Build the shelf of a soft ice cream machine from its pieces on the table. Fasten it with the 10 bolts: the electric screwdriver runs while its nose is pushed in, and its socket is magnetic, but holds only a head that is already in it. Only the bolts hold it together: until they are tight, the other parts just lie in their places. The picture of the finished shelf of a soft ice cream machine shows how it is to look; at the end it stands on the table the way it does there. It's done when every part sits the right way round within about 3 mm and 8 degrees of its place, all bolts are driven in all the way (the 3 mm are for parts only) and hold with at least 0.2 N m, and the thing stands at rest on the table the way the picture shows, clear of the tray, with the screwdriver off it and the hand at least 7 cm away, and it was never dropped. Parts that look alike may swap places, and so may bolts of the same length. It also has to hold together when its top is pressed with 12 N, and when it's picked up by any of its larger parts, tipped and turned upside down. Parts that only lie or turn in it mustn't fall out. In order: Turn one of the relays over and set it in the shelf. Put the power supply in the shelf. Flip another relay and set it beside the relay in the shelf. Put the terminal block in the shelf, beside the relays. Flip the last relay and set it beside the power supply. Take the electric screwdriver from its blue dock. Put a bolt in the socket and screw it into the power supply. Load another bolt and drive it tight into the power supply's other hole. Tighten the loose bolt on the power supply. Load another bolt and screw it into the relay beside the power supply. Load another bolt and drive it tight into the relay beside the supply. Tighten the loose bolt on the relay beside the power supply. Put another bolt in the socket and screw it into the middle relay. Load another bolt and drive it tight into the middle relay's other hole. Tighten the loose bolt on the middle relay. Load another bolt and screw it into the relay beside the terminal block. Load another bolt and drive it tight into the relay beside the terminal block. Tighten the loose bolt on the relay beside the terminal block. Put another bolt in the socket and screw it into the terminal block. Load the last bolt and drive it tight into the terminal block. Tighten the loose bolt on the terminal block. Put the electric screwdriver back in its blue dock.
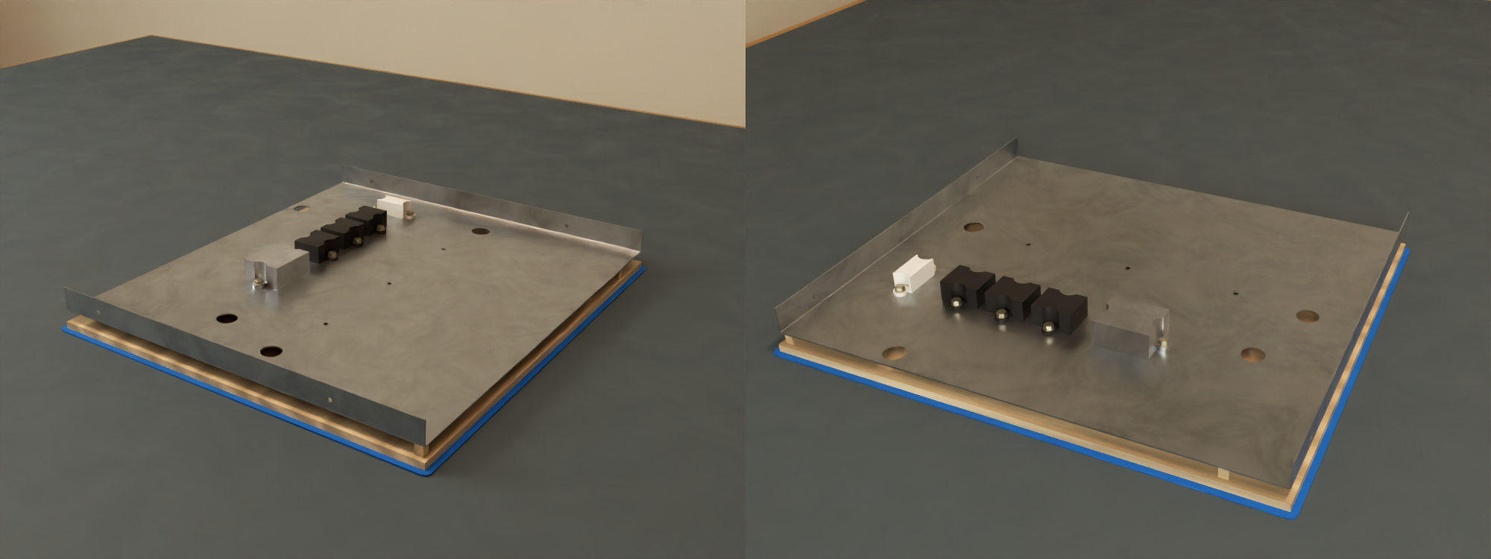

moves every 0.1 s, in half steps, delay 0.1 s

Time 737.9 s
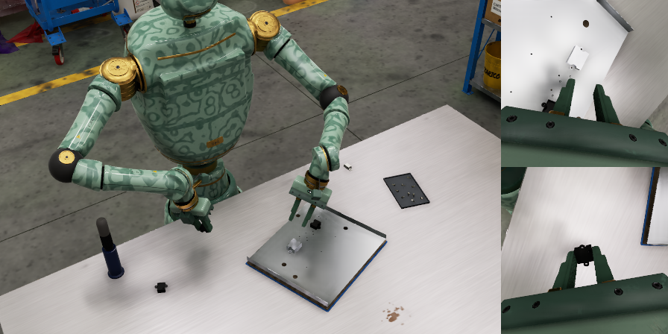C540 R452826575530594517588479457026e366754564 L517826577458587475412467534031e552777662

R608460539553528449500 L518474555498468566500
R606462537555526452500 L520472555502472568500
R608464535559524454500 L520470555503474570500
R608468535561520456500 L520468555505478573500
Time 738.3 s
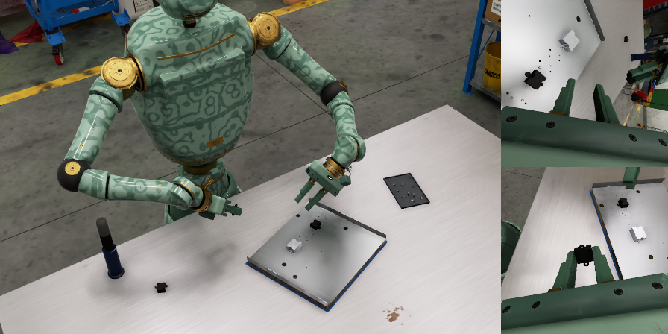C540 R475818583566564539567473430026e369766568 L521820589429558459432428515031e553785683

R608472537563516456500 L522468556505484573500
R602476537559512460500 L513470549507490571500
R594482538552508465500 L490472533508494567500
R578488535538506474500 L473478514505496550500
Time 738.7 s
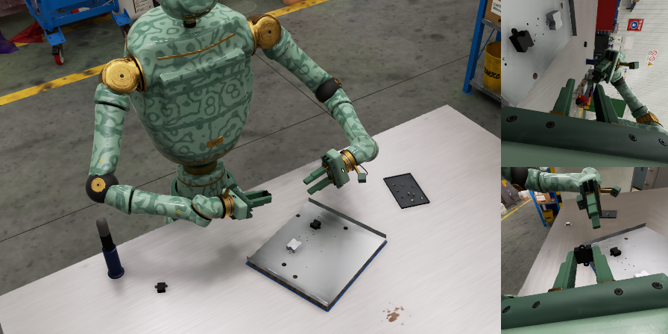C540 R499811591585520550552490415026e383787579 L526813600415519451477403503031e550791695

R554494526519504487500 L468490498502498526500
R529500518506502496500 L474496492
R511502509 L486500495
hold
